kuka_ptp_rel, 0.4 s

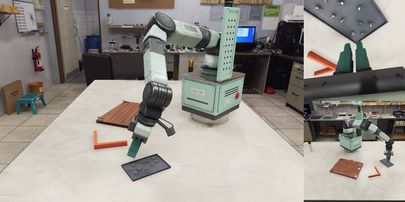R joints -75 74 46 81 -87 58 113, -57 574 61, 28 24 -93, -66 75 0, 12. Camera -596 1012 487, 67 -66 -33, -70 -72 1

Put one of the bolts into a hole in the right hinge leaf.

PTP_REL {A1 -6.79, A2 -0.38, A3 -7.63, A4 3.75, A5 -12.12, A6 2.25, A7 15.31}
